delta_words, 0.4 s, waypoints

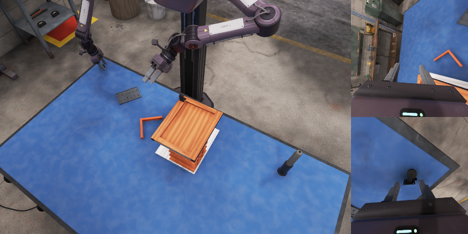R -546 1161 1242, 26 97 1, -5 0 100, 54. L -151 791 744, -66 61 -44, 33 76 56, 53. Base. Camera 1186, -3 83 56, 100 4 0

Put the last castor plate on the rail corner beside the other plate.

R right 0 tipaway 0 close 40 L right 1 B500500500
